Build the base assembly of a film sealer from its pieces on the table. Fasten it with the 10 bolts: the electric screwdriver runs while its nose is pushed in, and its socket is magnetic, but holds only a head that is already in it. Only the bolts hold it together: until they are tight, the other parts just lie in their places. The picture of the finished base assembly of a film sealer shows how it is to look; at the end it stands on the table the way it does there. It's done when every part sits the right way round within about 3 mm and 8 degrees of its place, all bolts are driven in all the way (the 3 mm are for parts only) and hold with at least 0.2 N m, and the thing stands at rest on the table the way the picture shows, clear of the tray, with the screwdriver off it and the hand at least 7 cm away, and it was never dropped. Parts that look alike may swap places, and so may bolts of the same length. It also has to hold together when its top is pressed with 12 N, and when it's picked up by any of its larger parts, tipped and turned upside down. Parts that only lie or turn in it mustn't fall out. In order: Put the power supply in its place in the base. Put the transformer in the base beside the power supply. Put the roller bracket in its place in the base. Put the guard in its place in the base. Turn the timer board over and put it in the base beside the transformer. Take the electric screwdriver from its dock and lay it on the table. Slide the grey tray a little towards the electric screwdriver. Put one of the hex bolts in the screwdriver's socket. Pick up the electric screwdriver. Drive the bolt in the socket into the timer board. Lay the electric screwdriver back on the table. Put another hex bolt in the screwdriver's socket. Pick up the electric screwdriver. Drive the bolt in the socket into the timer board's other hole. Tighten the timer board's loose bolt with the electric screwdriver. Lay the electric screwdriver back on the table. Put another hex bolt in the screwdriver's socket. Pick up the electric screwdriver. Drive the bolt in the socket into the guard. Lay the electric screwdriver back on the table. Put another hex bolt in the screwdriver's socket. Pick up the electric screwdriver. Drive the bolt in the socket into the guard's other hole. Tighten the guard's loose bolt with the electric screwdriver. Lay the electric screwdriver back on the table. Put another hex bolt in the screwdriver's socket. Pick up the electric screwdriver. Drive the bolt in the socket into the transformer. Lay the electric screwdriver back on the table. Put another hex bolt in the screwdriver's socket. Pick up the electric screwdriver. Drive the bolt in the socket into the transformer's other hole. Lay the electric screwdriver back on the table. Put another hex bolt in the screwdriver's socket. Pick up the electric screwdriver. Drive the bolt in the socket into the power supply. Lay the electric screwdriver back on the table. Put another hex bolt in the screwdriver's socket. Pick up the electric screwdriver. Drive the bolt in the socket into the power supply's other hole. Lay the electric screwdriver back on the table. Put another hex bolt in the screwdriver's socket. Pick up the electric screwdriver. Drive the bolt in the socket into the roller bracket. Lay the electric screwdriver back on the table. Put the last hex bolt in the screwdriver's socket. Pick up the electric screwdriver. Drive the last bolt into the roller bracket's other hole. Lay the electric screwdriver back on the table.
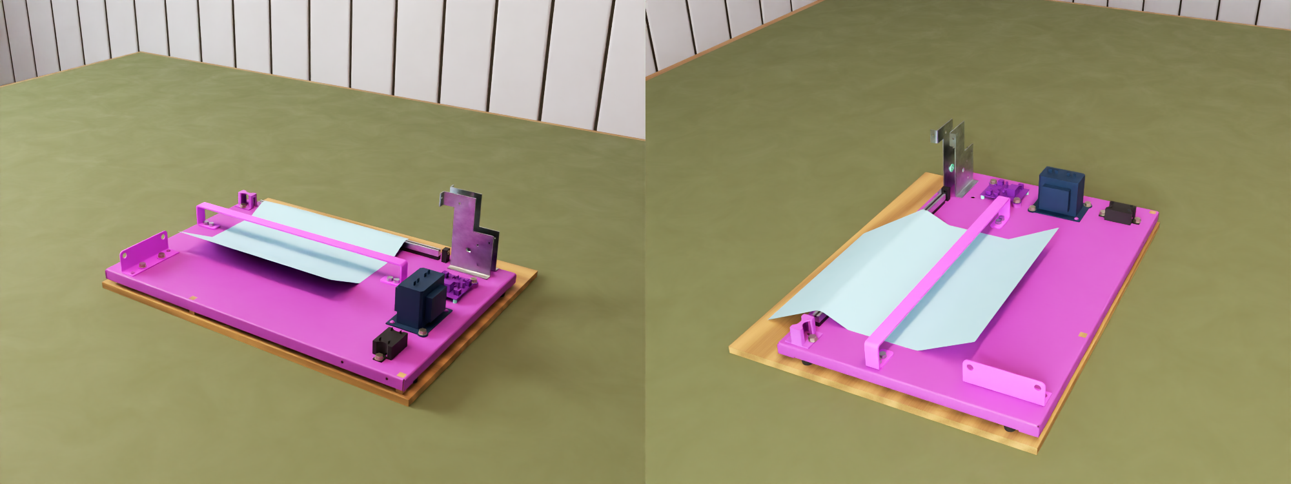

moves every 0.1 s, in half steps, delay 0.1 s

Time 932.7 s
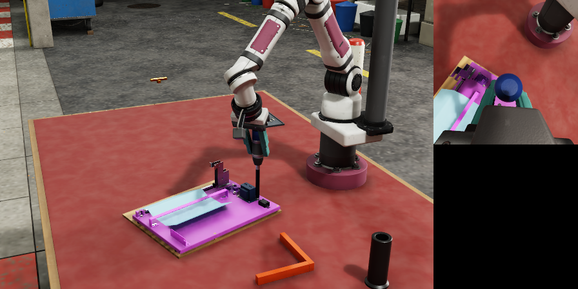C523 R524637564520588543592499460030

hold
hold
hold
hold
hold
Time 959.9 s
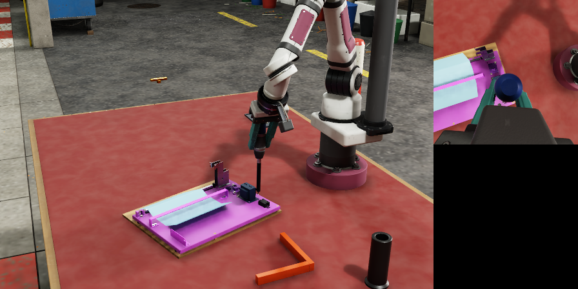C523 R524632564486588545596500528030

hold
hold
hold
hold
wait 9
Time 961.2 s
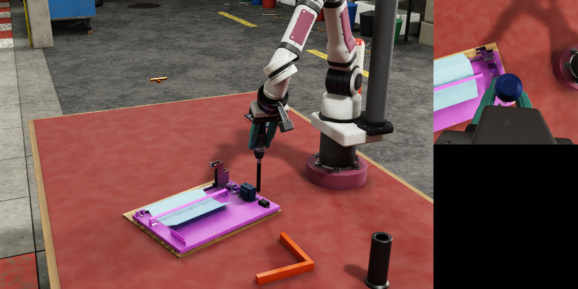C523 R524632564486588545596500528030

hold
hold
hold
hold
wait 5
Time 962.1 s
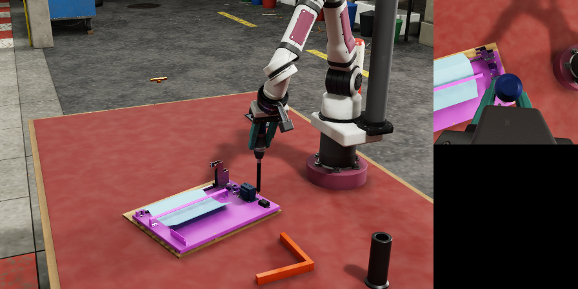C523 R524632564486588545596500528030

hold
hold
hold
hold
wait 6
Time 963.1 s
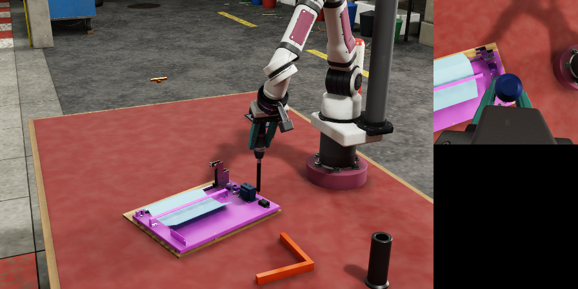C523 R524632564486588545596500528030

hold
hold
hold
hold
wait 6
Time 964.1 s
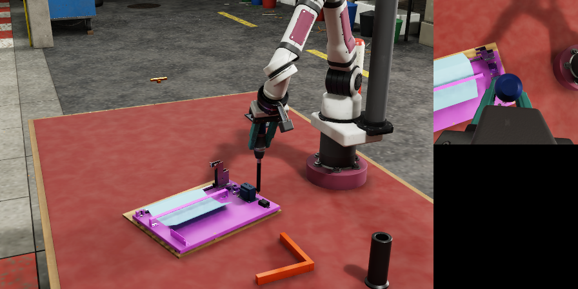C523 R524632564486588545596500528030

hold
R500500500
R500504502
R498510502
R498512502
R498510500
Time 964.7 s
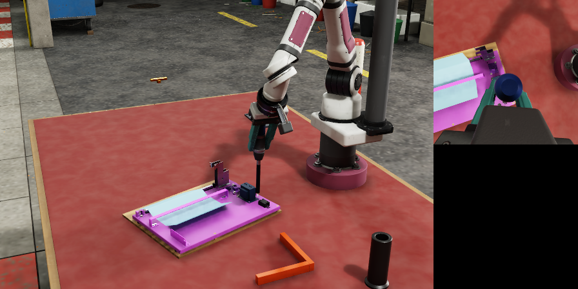C523 R524634564486588545596500528030

R500506500
R500502500
hold
hold
hold
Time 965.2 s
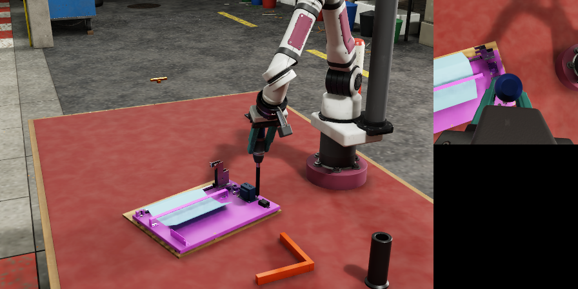C523 R524635564486588545596500528030

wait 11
R500500498
R500502498
R500504500
R502504500
hold
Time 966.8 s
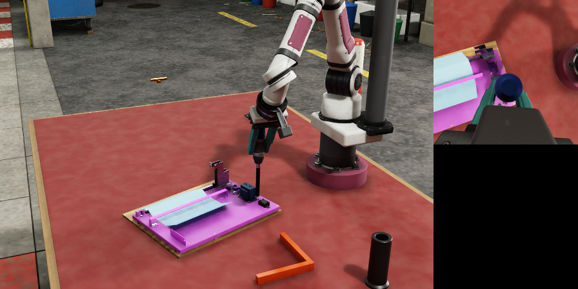C523 R524635564486588545596500528030

hold
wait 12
R502502502
R501502504
hold
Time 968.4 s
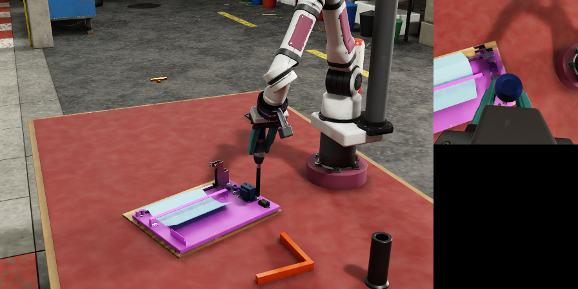C523 R524636564486588545596500528030

R498498502
R498498500
R498498498
R501498496
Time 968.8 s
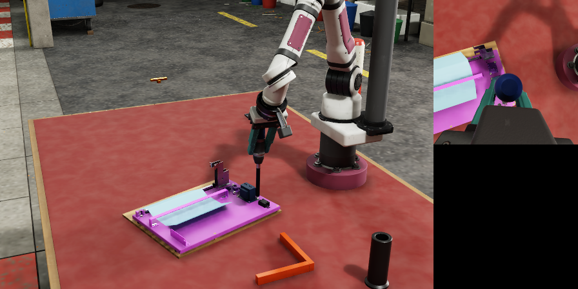C523 R524636564487588545596500528030

hold
R502498500
hold
R502500502
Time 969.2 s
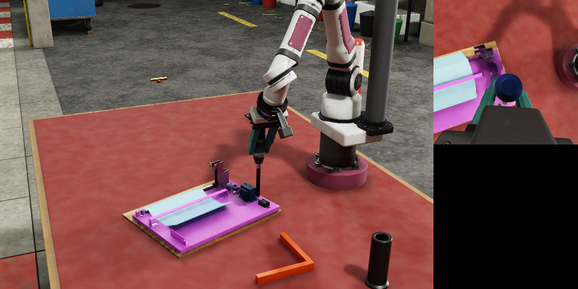C523 R524635564486588545596500528030

hold
R500500500
hold
hold
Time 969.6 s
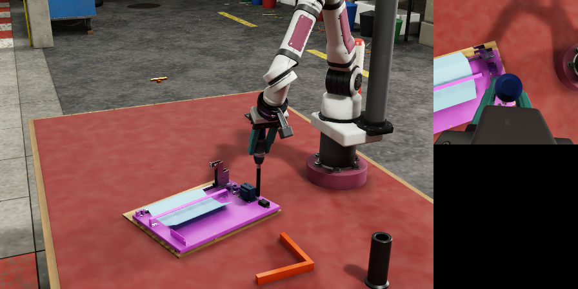C523 R524636564486588545596500528030

R498498500
hold
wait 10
R500500498
R497500495
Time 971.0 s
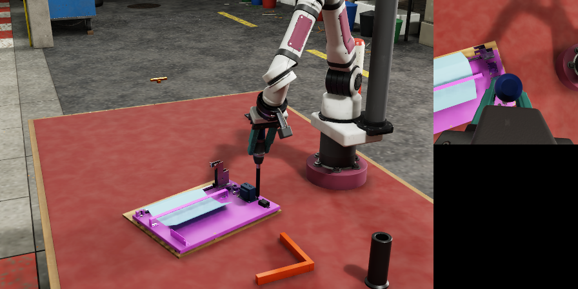C523 R524636564486588545596500528030

R496502497
hold
R500502498
hold
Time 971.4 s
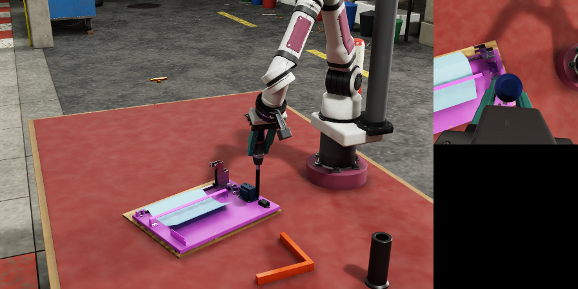C523 R524636564487588546596500528030

hold
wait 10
R500500498
R502500498
hold
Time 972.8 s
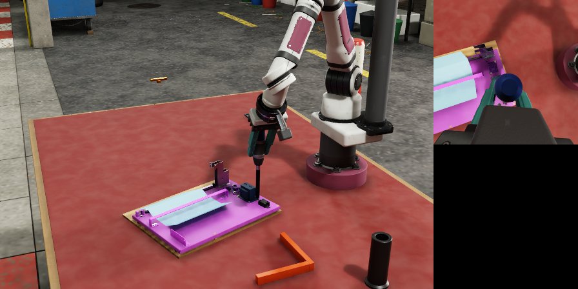C523 R524636563486588546596500529030

R502500500
R502500500
R504500503
hold
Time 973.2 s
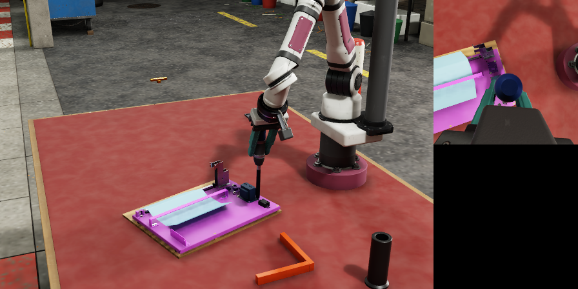C523 R524636564486588545596501529030

hold
R502500502
R500500502
hold
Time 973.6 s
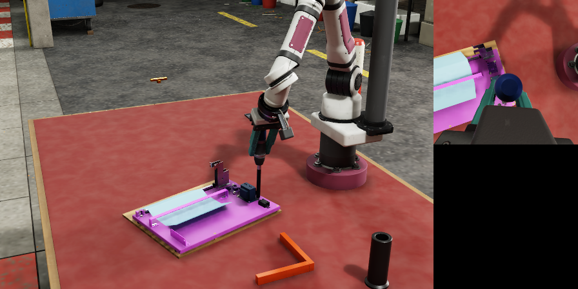C523 R524636564486588545596501528030

hold
R498502500
hold
R496502499
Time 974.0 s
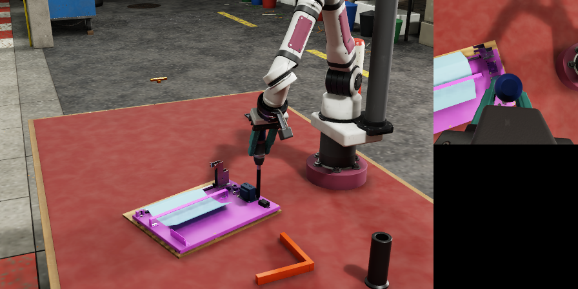C523 R524636564487588545596500528030

hold
R496500499
hold
hold
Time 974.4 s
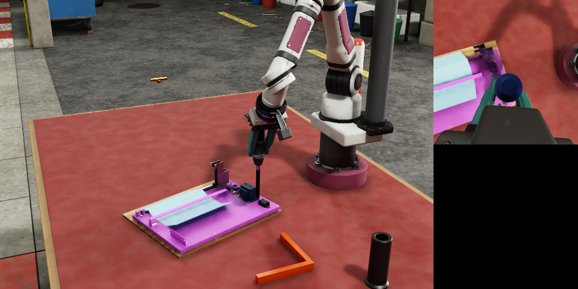C523 R524637564487588546596499528030

R500500498
R502500498
hold
R502500500
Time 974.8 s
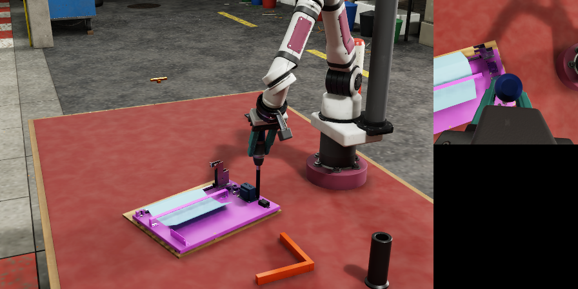C523 R524637564486588546596500528030

hold
hold
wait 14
R500504500
R498508500
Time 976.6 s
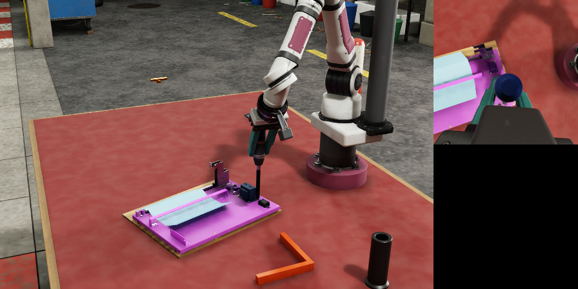C523 R524637564486588546596500528030

R500508500
R500506500
hold
R500506500
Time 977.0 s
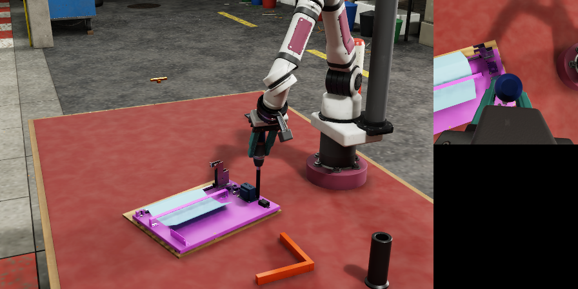C523 R524637564486588546596500528030

hold
hold
R500506500
hold
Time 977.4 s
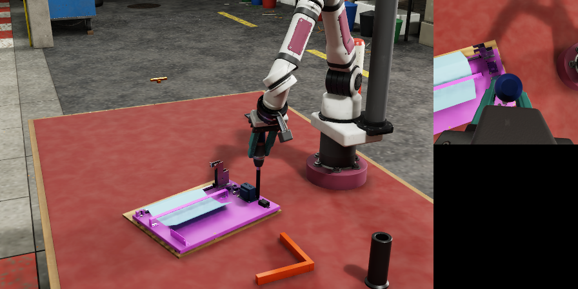C523 R524638564486588546596500528030

R500506500
hold
R500506500
hold
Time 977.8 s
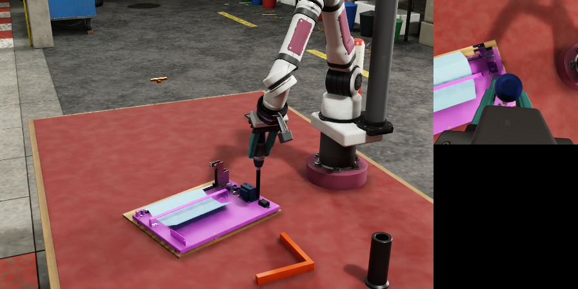C523 R524638564486588546596500528030

R500506500
hold
hold
R500506502
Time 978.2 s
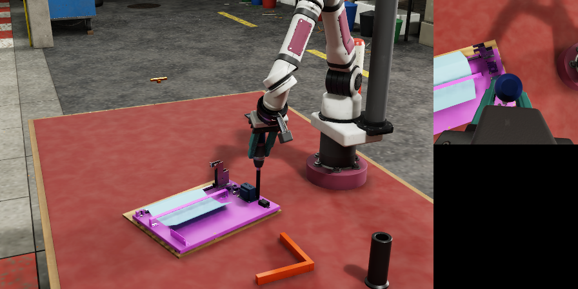C523 R524638564486588546596500528030

hold
R500506500
hold
hold
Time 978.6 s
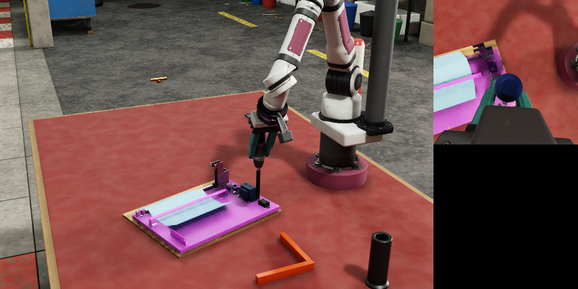C523 R524638564486588546596500528030

hold
R500508500
hold
hold
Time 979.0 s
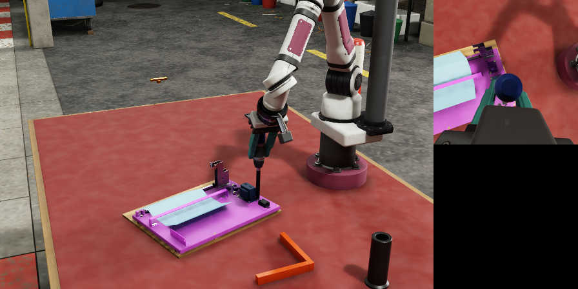C523 R524638564486588546596500528030

R500506502
hold
hold
R500506500
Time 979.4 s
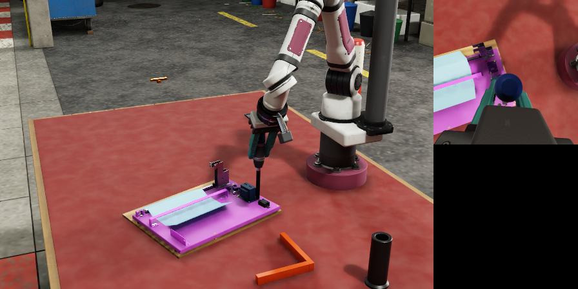C523 R524638564486588546596500528030

hold
hold
hold
hold
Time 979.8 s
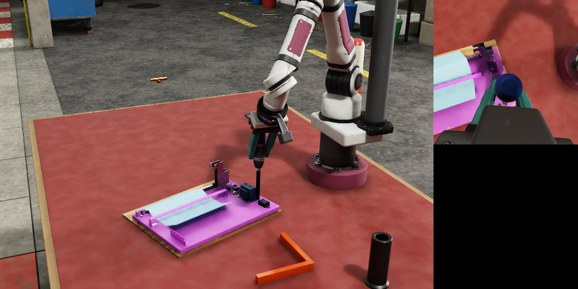C523 R524638564486588546596500528030

R500506500
hold
hold
hold
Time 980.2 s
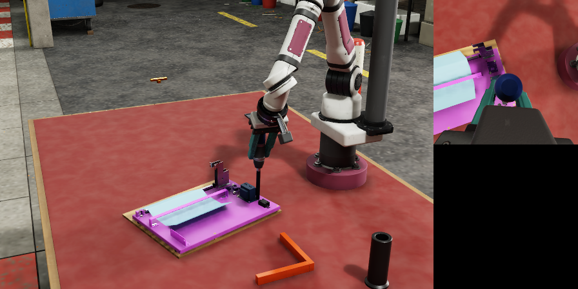C523 R524638564486588546596500529030

R500506500
hold
hold
hold
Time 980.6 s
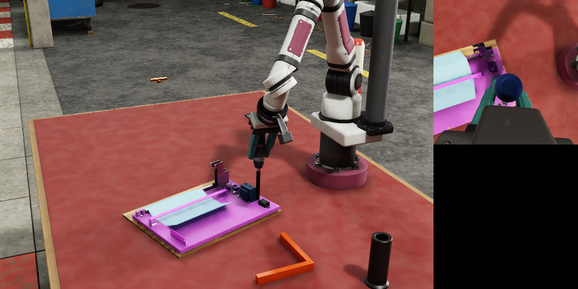C523 R524638564486588546596500528030

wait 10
R500506500498498500500
R500502500498496500500
R498498500498494500500
R498498500498492500500
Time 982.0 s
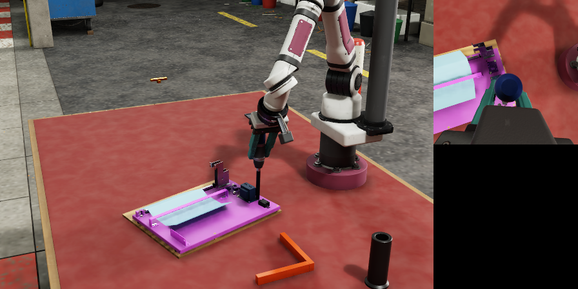C523 R524638564485588545595500531030

R498498500498494500500
hold
R500500500
R500496500
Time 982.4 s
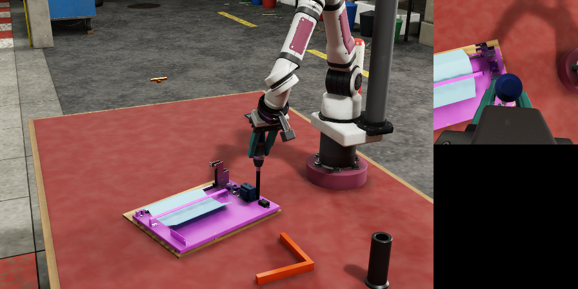C523 R524637564484588545594500533030

R500494500
R498490500
R498490500
hold
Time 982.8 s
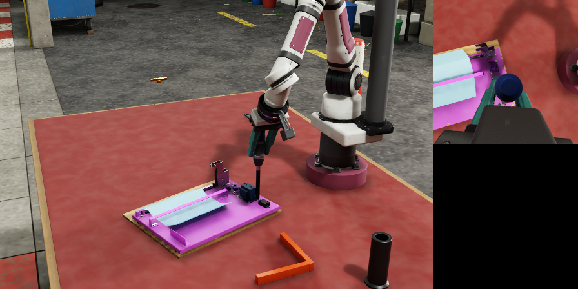C523 R524636564484588544594500533030

R500498500
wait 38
R500496500
R502492500
R502486498
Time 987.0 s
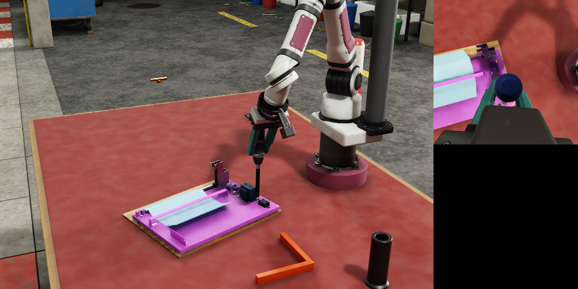C523 R524635564484588544594500533030

R502478500
R502466500
R504458503
R504460511498504498500
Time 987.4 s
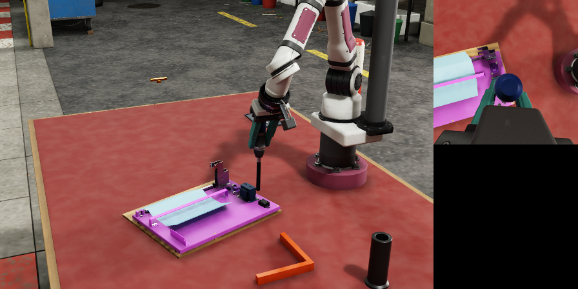C523 R525628564484589544594501533030

R505468526497508493500
R504484540492514490500
R504498552486520489500
R501516566477526485500
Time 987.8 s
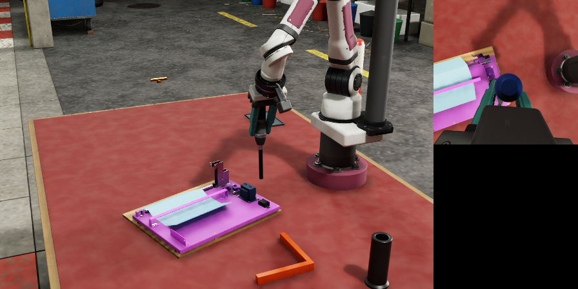C523 R525625572494592538597496524030

R500530580471532484500
R499536586464536486500
R497536585461538490500
R495534583458538495500
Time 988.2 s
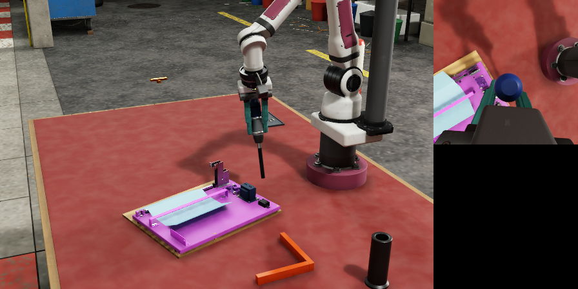C523 R525633591512599506599488498030

R496532579457538501500
R499530575456538507500
R500530571457540512500
R500532571460540514500
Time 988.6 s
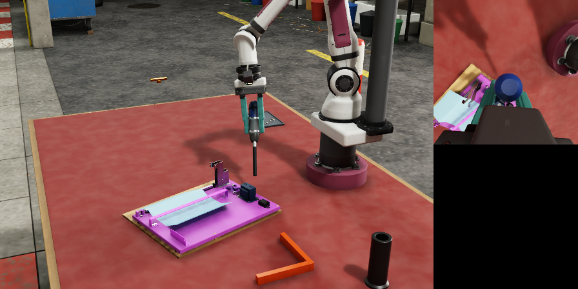C523 R524639605505596473597488477030

R499534573462540517500
R499536573463542521500
R497534573468544524500
R497534575472546527500
